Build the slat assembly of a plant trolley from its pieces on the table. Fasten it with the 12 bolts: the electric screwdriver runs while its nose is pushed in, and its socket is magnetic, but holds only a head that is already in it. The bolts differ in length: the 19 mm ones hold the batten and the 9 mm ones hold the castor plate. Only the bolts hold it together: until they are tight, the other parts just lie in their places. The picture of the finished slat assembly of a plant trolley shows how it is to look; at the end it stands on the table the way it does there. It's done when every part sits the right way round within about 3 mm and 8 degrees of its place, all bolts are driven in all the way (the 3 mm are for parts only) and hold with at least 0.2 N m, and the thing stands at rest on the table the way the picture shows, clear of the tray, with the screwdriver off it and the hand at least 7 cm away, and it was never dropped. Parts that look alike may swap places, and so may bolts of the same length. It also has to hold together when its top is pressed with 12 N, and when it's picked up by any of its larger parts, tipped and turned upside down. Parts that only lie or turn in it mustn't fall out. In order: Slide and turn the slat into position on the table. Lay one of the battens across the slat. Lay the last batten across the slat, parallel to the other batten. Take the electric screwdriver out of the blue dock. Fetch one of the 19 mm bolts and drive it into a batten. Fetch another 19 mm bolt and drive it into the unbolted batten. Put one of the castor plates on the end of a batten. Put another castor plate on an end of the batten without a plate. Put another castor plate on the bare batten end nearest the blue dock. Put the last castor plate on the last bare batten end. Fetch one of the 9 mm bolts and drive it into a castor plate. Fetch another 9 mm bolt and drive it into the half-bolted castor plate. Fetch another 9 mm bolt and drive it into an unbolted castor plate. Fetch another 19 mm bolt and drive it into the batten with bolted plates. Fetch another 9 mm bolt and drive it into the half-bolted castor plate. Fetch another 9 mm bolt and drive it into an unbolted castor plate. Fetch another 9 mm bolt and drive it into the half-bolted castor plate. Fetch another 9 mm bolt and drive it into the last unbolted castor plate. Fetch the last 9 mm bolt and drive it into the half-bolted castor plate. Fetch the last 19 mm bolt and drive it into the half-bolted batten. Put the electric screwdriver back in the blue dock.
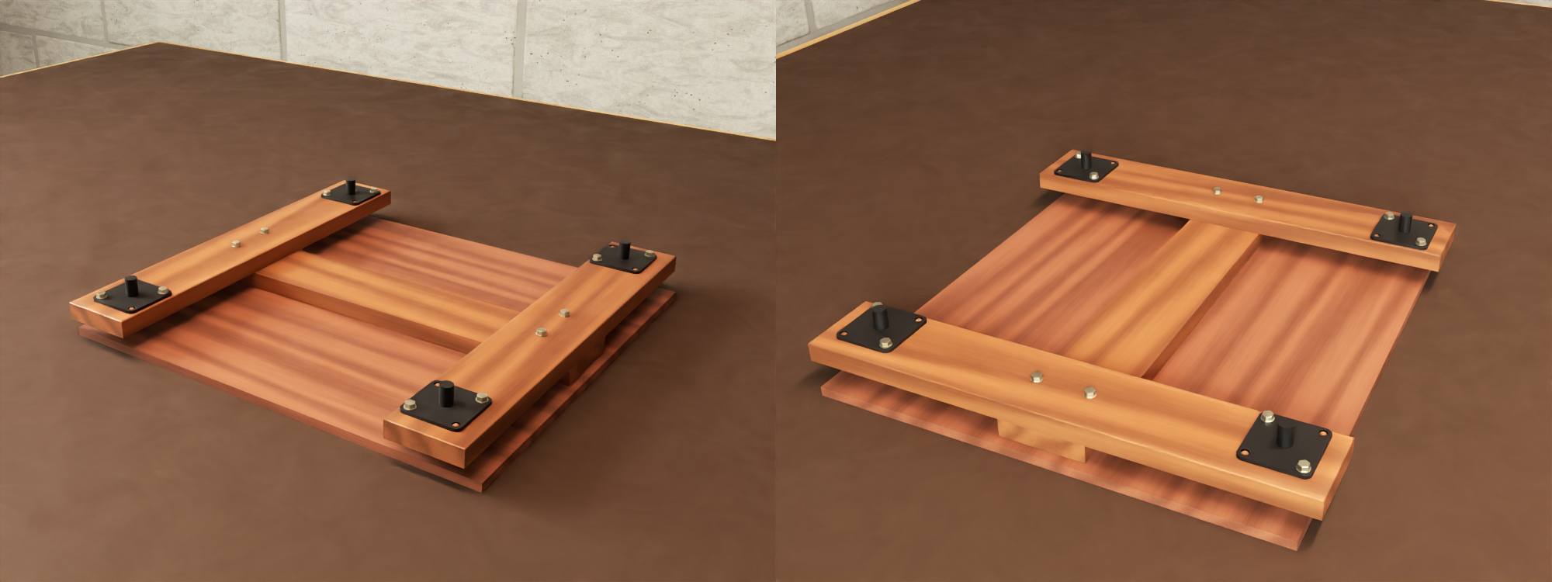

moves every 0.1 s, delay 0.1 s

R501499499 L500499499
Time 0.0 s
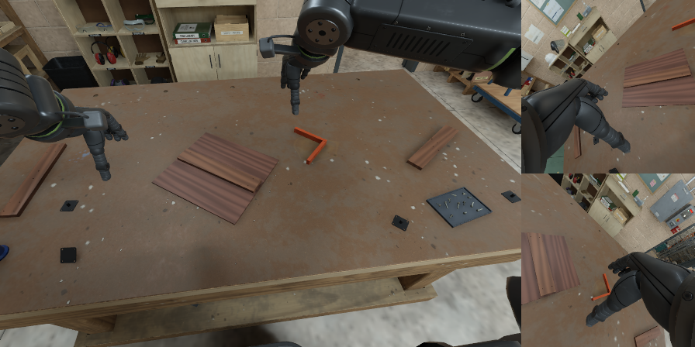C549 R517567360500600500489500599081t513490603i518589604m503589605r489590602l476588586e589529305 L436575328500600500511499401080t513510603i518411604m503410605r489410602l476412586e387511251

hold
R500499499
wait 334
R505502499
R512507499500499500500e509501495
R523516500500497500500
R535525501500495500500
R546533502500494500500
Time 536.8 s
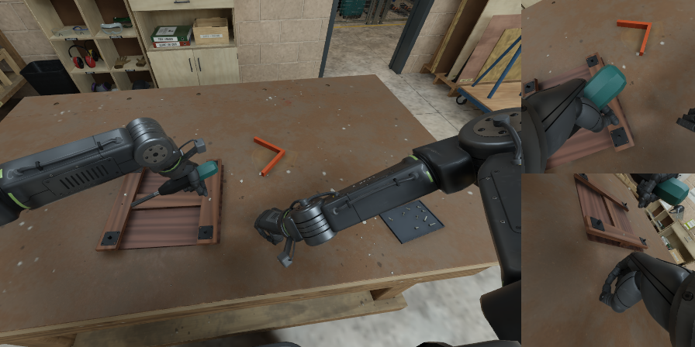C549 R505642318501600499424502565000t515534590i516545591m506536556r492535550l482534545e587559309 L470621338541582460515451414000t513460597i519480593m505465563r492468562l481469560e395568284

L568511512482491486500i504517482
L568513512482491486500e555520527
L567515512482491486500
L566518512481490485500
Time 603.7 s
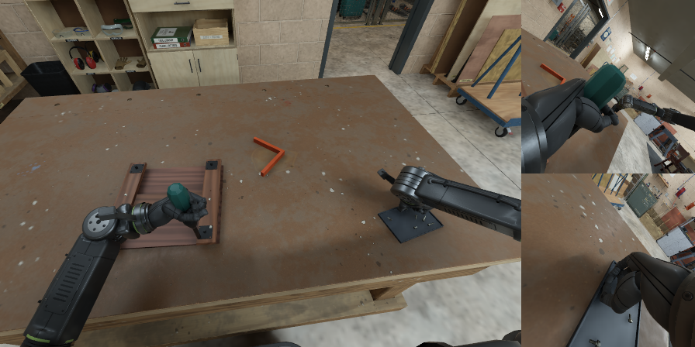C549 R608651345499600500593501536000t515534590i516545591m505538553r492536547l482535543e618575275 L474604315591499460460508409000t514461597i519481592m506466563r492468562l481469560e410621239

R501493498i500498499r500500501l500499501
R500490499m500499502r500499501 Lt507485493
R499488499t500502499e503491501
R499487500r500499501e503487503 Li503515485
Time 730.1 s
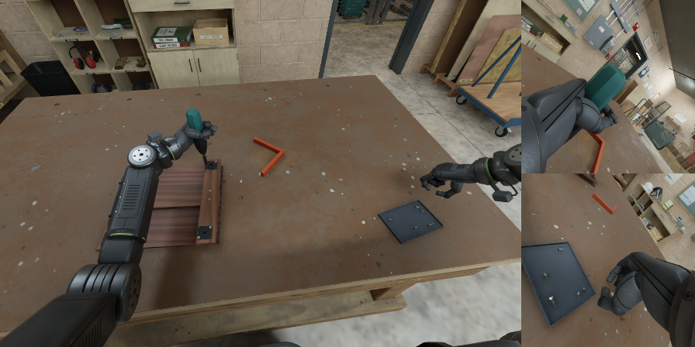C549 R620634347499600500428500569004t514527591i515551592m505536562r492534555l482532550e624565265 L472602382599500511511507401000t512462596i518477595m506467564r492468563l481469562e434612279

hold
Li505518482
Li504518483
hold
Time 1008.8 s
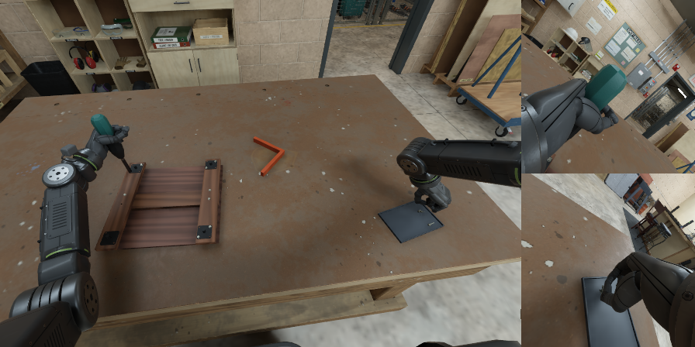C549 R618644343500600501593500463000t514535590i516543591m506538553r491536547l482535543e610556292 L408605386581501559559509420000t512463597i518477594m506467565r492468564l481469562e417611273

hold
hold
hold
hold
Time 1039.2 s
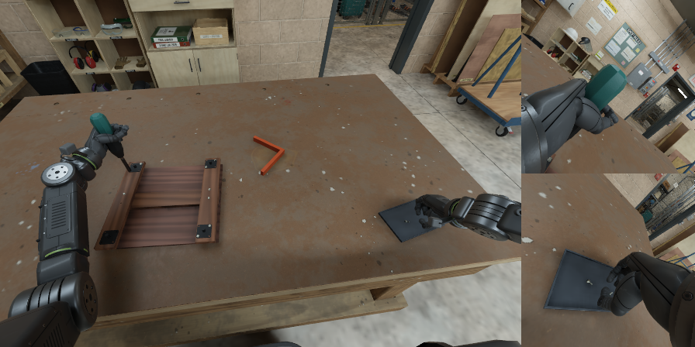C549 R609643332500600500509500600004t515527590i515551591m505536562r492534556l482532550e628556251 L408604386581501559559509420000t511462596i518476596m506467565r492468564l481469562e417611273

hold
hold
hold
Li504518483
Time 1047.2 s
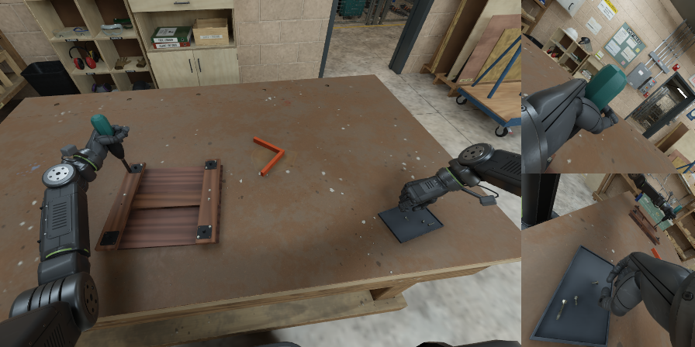C549 R606645339499600500400499492004t514527590i515551592m506536562r492534555l482533550e616566281 L408605386581501559559509420000t511463597i518477595m506467565r492468564l481469562e417611273

hold
hold
hold
hold
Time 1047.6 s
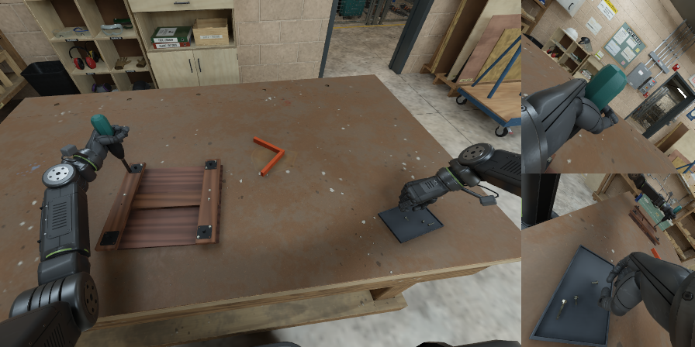C549 R606645339499600500400499492004t514527590i515551592m506536562r492534555l482533550e616566281 L408605386581501559559509420000t512463597i518477595m506467565r492468564l481469562e417611273

hold
Li504517484
hold
hold
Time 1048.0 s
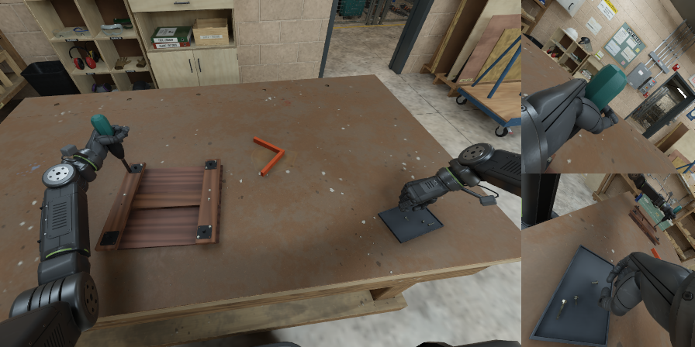C549 R606645339499600500400499492004t514527590i515551592m506536562r492534555l482533550e616566281 L408605386581501559559509420000t512463597i518477594m506467565r492468564l481469562e417611273

hold
R499500499500498499500
R498501498500495499500
R498503496500491500500
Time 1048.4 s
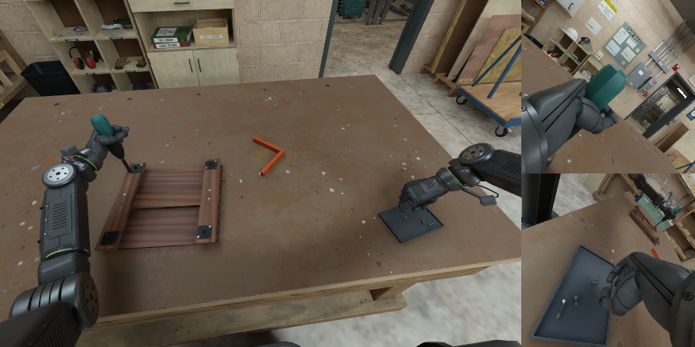C549 R606645339499600500400499491004t514527590i515551592m506536562r492534555l482533550e616566281 L408605386581501559559509420000t512463597i518477594m506467565r492468564l481469562e417611273

R497504494500487500500
R497505493500484500500 Li503517485
R497505493500483500500e493502511
R497506494500484500500
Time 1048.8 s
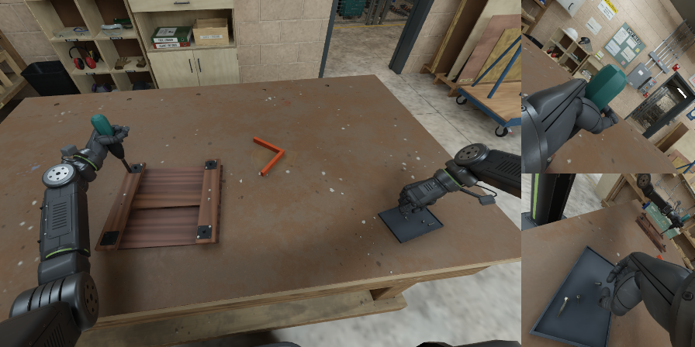C549 R605646338499600500402499479004t514527590i515551592m506536562r492534555l482533550e615567283 L408605386581501559559509420000t512463597i518477595m506467565r492468564l481469562e417611273

R497506495500487500500 Li504519482
R498508496500491499500
R499509497
R499508498
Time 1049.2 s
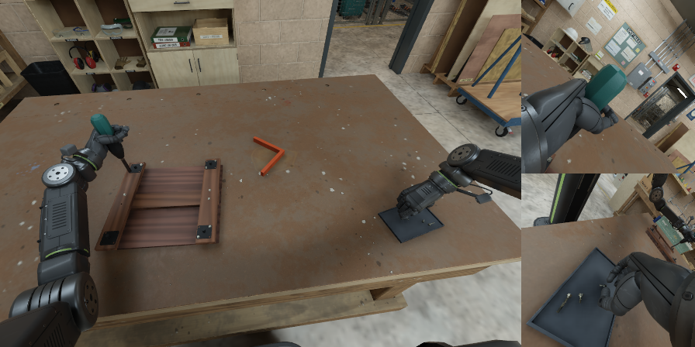C549 R605648336499600500406499465004t514527590i515551592m506536562r492534555l482533550e613567285 L408604386581501559559509420000t511463597i518477595m506467565r492468564l481469562e417611273

hold
R499502500500500500500 Li504518483
R499500500
hold
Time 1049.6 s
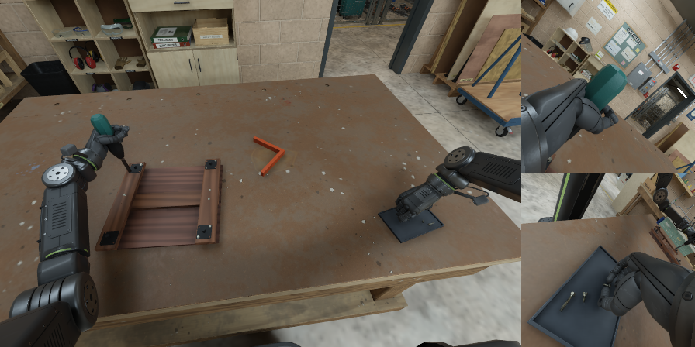C549 R605651336500600500407500463004t514527590i515551592m506536562r492534555l482533550e613568286 L408604386581501559559509420000t511463597i518477595m506467565r492468564l481469562e417611273

hold
hold
hold
hold
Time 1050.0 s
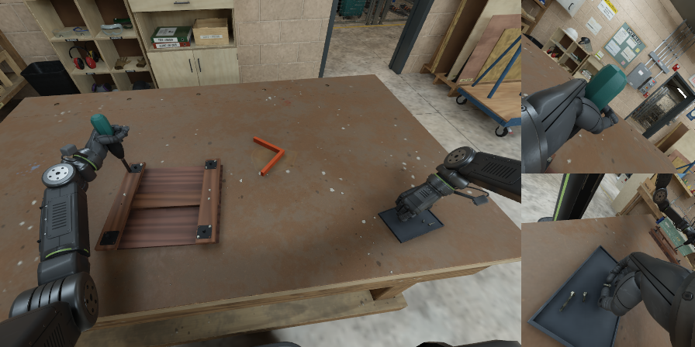C549 R605651336500600500407500463004t514527590i515551592m506536562r492534555l482533550e613568286 L408604386581501559559509420000t512463597i518477595m506467565r492468564l481469562e417611273

Ri500501500
R499500499 Li504517484
hold
hold
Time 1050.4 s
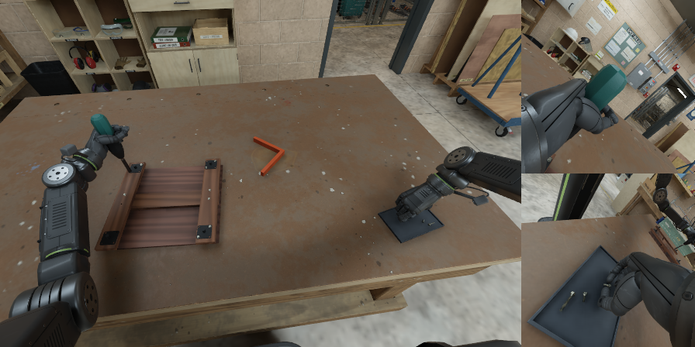C549 R605651336500600500407500463004t514527590i515551591m506536562r492534555l482533550e613568286 L408604386581501559559509420000t512463597i518477594m506467565r492468564l481469562e417611273

R499500500i500499500
Rt500503499i500497499r500500499l500500499
Rt501506498i501495498m500500497r500500498l500500498
hold
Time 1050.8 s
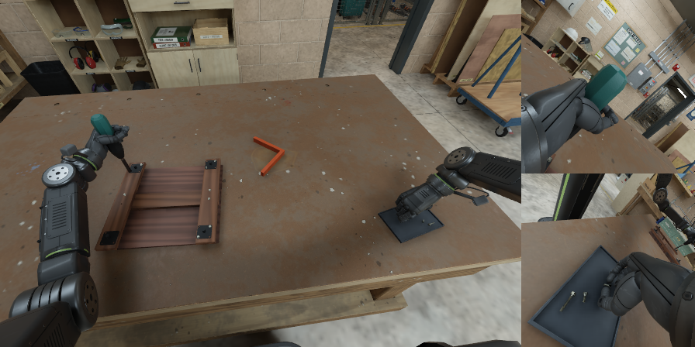C549 R605651336500600500407500463003t514528590i515551591m506536562r492534555l482533550e613568286 L408604386581501559559509420000t512463597i518477594m506467565r492468564l481469562e417611273

Rt501505498i501496499r500500498l501500498
R498500499t499497502i499502502m500500502r500500502l500500502 Li503517485
Rt499496502m500500503
Rt500499501i500500501r500500502l500500502
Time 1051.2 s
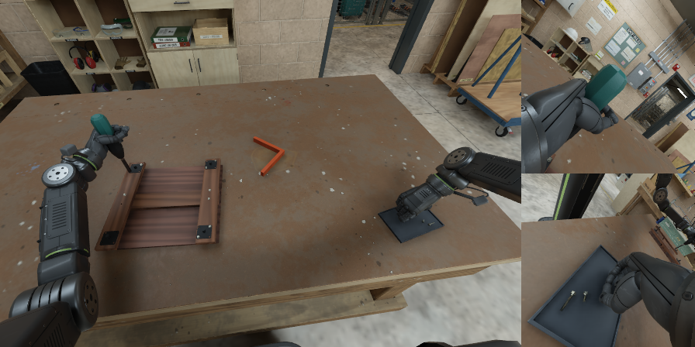C549 R605651336500600500407500463000t515533589i516546590m506536559r492534553l483533548e612568286 L408604386581501559559509420000t512463597i518477595m506467565r492468564l481469562e417611273

R499501500t501503498i501497499m500500498r500500498l500500498 Li504519482
Rt501505498i501495498
R500500500t500505498
Rm500500497r500500498l501500498
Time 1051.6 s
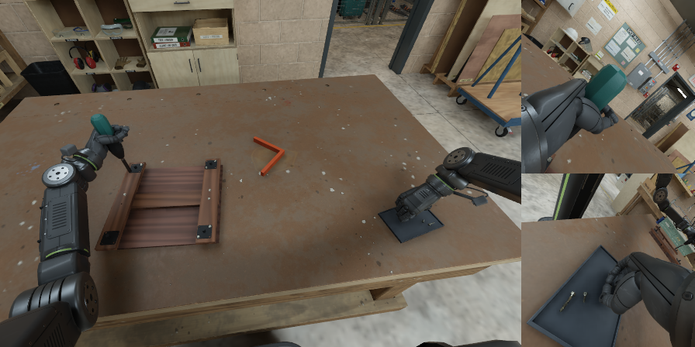C549 R605651336500600500407500463000t515533589i516545589m506536560r492534553l482533548e612569286 L408604386581501559559509420000t511463597i518477595m506467565r492468564l481469562e417611273

Rt500503499r500500498
R499500500i500497499m500500497r500500498l500500498 Li504518483
Rm500500497r500500498l500500498
Rr500500498
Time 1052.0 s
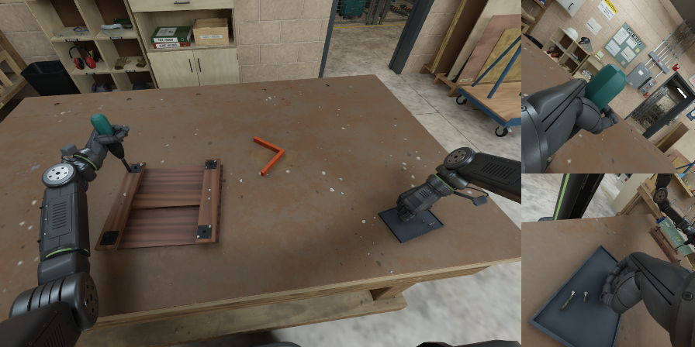C549 R605651336500600500407500463000t515534589i516545590m506536557r492534551l483533546e612569286 L408604386581501559559509420000t511463597i518477595m506467565r492468564l481469562e417611273

Ri501496499m500500498r500500498l500500498
Rm500501498r500501498
Rt500504499l500501499
hold
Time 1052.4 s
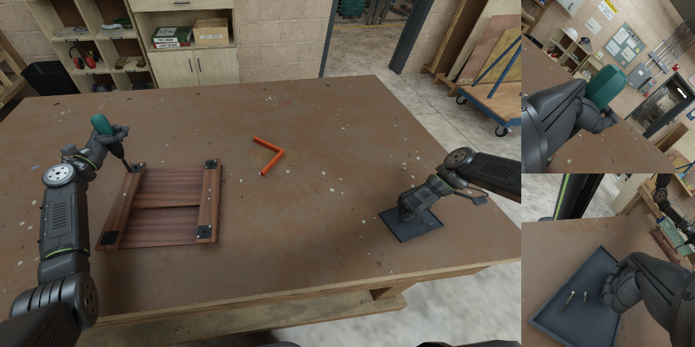C549 R605651336500600500407500463000t515533589i516545590m506536554r492534549l482533544e612569286 L408604386581501559559509420000t512463597i518477595m506467565r492468564l481469562e417611273

R499499499t500503499i500498499r500501499 Li504517484
R499498499l500501500
R499495500t500502499m500500501
R499492500i500498499r499500500
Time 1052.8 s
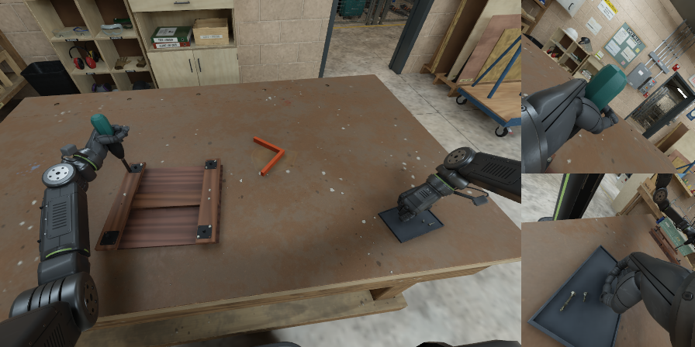C549 R605651336500600500407500463000t515534589i516545591m506537553r492535548l482534544e613568286 L408604386581501559559509420000t512463597i518477595m506467565r492468564l481469562e417611273

R499489500m500500502r499500501l500500501
R499487500
R498486500t500501499r500500501
R498485500
